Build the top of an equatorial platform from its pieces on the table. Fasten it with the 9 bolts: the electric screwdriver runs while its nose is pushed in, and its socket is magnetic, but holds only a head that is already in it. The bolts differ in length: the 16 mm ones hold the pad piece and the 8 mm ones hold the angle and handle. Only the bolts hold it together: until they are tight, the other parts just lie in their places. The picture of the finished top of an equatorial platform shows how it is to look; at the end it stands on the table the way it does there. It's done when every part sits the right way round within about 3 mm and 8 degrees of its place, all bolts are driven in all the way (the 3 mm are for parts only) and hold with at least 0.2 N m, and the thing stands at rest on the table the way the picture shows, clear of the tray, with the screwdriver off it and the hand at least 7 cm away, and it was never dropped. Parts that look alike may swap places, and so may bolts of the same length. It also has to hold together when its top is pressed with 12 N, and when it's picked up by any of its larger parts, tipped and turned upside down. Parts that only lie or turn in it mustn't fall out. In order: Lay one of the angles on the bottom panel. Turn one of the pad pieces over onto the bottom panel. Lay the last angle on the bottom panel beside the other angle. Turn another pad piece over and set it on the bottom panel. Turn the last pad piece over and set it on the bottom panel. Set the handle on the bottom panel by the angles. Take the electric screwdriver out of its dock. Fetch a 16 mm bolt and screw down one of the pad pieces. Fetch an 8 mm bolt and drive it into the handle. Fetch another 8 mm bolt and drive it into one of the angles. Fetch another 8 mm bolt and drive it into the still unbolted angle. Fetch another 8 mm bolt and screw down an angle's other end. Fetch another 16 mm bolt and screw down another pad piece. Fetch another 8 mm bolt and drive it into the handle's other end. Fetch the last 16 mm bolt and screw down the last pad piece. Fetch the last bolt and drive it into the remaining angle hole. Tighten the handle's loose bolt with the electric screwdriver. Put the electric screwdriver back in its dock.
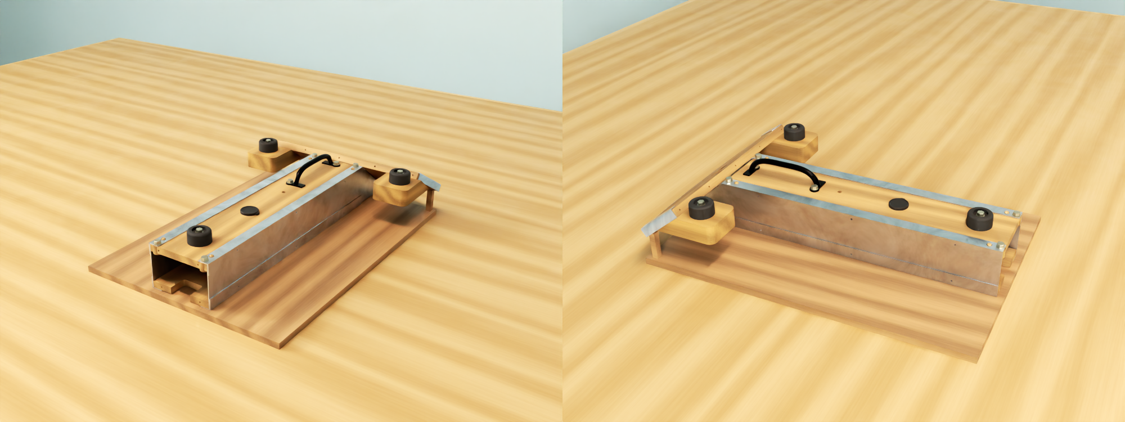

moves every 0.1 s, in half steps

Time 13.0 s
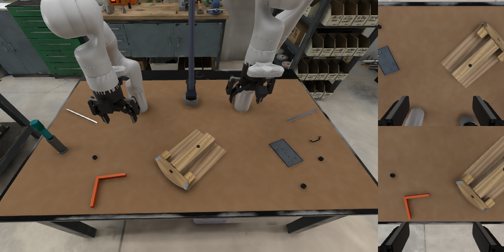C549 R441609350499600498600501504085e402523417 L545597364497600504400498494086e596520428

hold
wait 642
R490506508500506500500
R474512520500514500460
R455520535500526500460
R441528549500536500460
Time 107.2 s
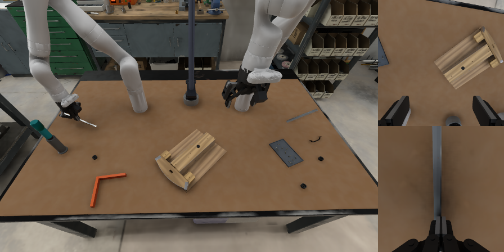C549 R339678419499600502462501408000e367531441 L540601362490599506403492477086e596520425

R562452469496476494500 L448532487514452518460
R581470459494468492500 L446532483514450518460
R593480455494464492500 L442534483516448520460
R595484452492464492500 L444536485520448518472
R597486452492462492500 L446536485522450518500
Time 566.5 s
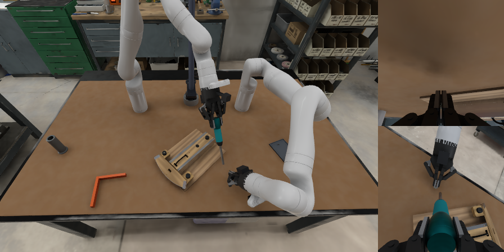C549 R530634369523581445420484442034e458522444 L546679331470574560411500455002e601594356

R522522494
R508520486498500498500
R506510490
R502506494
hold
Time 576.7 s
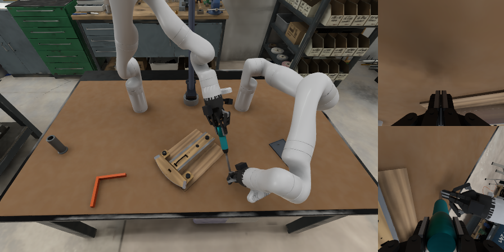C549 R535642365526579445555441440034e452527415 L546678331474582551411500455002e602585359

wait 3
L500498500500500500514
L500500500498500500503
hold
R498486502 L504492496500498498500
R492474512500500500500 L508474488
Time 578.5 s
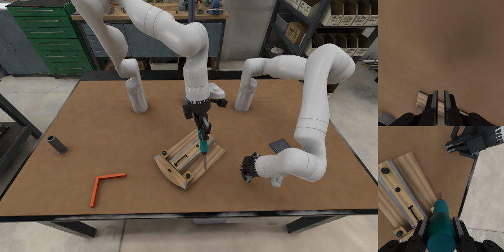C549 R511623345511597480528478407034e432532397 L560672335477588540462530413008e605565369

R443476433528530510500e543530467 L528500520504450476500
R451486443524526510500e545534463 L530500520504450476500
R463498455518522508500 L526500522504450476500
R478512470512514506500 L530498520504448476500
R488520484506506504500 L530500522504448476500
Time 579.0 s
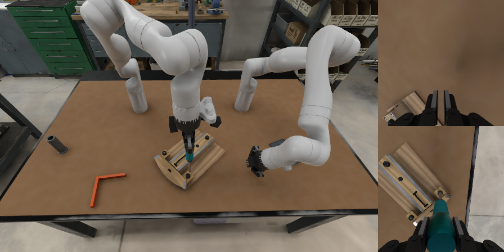C549 R500620332502600499508499400034e440540388 L570672340479592533513536408008e605555376

R496522494 L530500522502448476500
R498516498 L528500522502448478500
R500508500 L530498522502448478500
L530498522502446480500
L530500522502446480500
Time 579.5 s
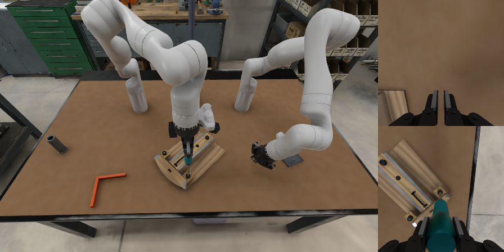C549 R500624331501600500508500400034e440541386 L580672347484595526562530428008e602546384

R500498500 L530500522502446480500
L528500522502448480500
L530500522500446480500
L530500522500446482500
L528498522500446484500
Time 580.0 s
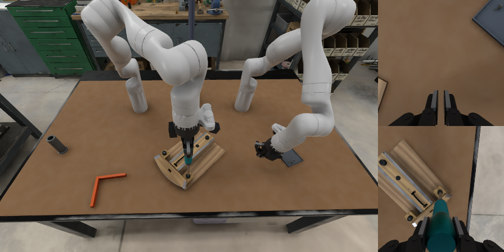C549 R500624331501600500508500400034e440541386 L589671355489597520594517469008e598539390

L530500522500446484500
L530500522500444484500
L530500522500444484500
L530500522500446484500
L530500522500446484500
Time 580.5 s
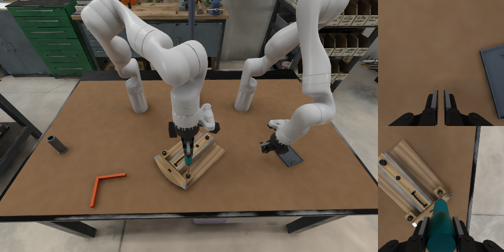C549 R500624331501600500508500400034e440541386 L597671363494599515598502519008e594535396

L528498522498444486500
L528500522498444488500
L530500522498444488500
L530500522498444488500
L528498522496444488500
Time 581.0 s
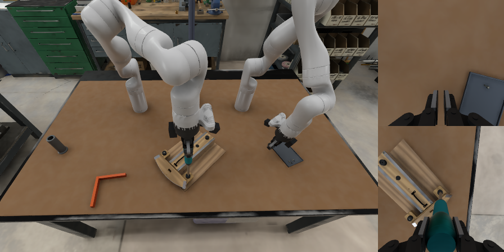C549 R500624331501600500508500400034e440541386 L604671370499599512575493566008e591531401

L528498522496444490500
L528500522498444490500
L530500520498444490500
L530500522496444492500
L530500522494444492500
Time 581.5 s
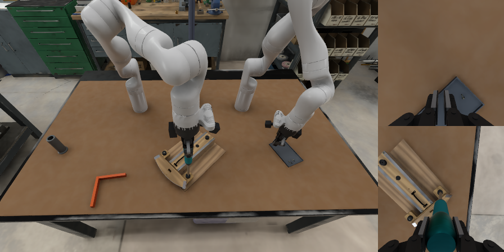C549 R500624331501600500508500400034e440541386 L610670377502600508530492595008e588528405

L530500522496444492500
L528500522496444494500
L530500522494442496500
L528506520494446496500
L524516516496454496500
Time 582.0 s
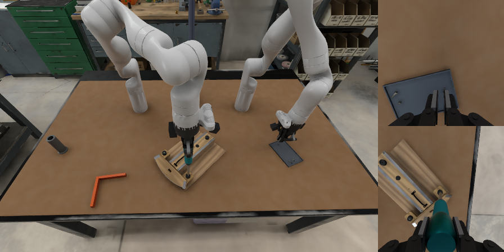C549 R500624331501600500508500400034e440541386 L615671383503600504478496598008e588527408

L516524514498468498500
L508528506500484498500
L502528504
L500520500
L500512500
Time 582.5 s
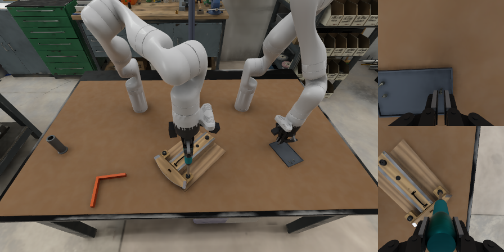C549 R500624331501600500508500400034e440541387 L617678385504600505463497593008e590530402

hold
hold
hold
hold
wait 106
L500506500
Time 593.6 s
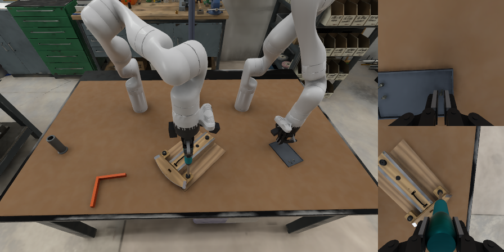C549 R500624331501600500508500400034e440541386 L617678384504600504464497593008e591530402

R500500502500500502500 L498520500
R500502502 L498526502
L498522500
L500516500
L500514502
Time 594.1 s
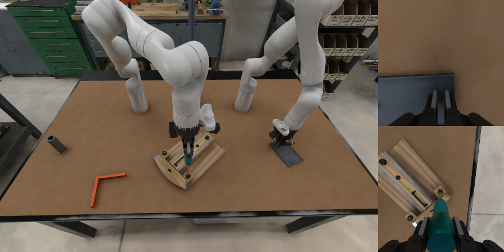C549 R500625331500600500508500400034e441541386 L617684384504600505464497593008e593533398

L500508500
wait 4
L500500500
hold
hold
R500500500
R500502500
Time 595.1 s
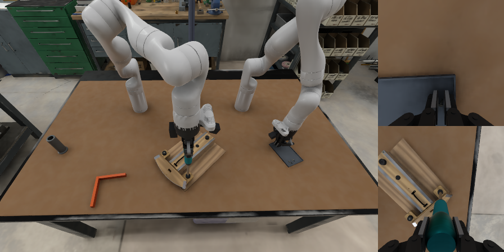C549 R500625331500600500508500400034e441541386 L616684384504600504464497593008e594534397

R500504500
R500506500
R500506500
R500506500
R500506500
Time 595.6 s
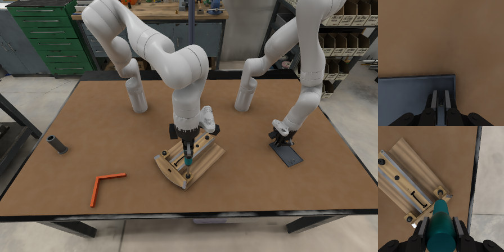C549 R500627331500600500508500400034e441542386 L616684384504600504464497593008e594534397

R498506500
R498506500
R500504500
R500506500
hold
